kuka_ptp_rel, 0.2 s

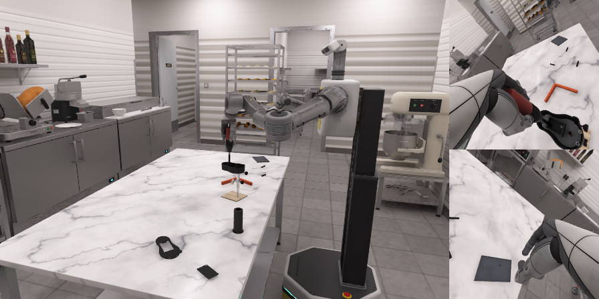R joints -11 64 17 123 61 -72 17, 485 -541 1029, 0 0 -100, 100 7 0, 3, tips 17 36 122, 18 65 124, 7 47 80, -11 43 71. L joints 43 69 -37 126 82 -62 1, 569 220 1080, 3 -2 -100, -50 86 -3, 29, tips 16 -32 133, 26 -76 135, 7 -77 135, -11 -72 131. Torso joints 803. Base. Camera 140 1751 1424, 28 -93 -24, -96 -29 0

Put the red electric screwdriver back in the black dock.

R: GRIP(3.3)
L: PTP_REL {A1 0.35, A2 0.19, A3 0.26, A4 -0.01, A5 0.55, A6 -0.26, A7 0.02}
L: GRIP(13.7)
L: SET_thumb({thumb_x 0.0, thumb_y 0.0, thumb_z -0.9})
